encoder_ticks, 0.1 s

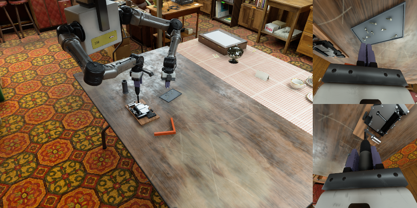R joints 76 17 -101 113 72 -82 -110, 378 8 183, 0 0 -100, 48 -88 0, 32. L joints 65 51 -99 107 67 -54 20, 453 217 90, 9 -23 -97, 66 74 -12, 2. Torso joints 726. Base. Camera 1413 -909 1083, -54 57 -62, 74 68 -2
2918,2238,899,3329,2871,1118,794,32,2785,2629,926,3264,2814,1429,2278,2,726,0,0,2048

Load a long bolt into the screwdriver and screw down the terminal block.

2913,2239,895,3328,2864,1123,795,0,2725,2665,962,3323,2705,1577,2346,0,726,0,0,2048
